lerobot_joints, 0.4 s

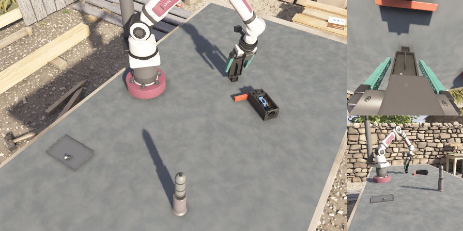R joints 15 40 100 5 58 38, 391 -35 74, -5 28 -96, -99 -14 2, 80. Camera -66 -1007 880, 13 67 -73, 98 -18 0
{"j1.pos": 14.6, "j2.pos": 39.7, "j3.pos": 100.3, "j4.pos": 4.9, "j5.pos": 57.8, "j6.pos": 37.8, "grip.pos": 100}

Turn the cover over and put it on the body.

{"j1.pos": 3.8, "j2.pos": 35.0, "j3.pos": 106.5, "j4.pos": -14.1, "j5.pos": 46.1, "j6.pos": 67.7, "grip.pos": 100}
